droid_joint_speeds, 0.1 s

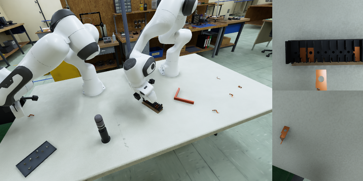R joints 23 58 -76 141 80 49 -49, 264 -776 861, -3 -15 -99, 89 45 -9, 14. L joints 27 31 24 115 -20 57 -3, 410 -44 851, -14 29 -95, 92 39 -2, 0. Camera 993 -253 1360, -78 21 -59, 31 95 -7

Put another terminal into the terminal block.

[-0.44, -0.04, 0.22, 0.17, 0.89, -0.22, -0.32, 0.83, 0.07, 0.11, -0.07, 0.00, -0.08, -0.07, 0.16, 1.00]
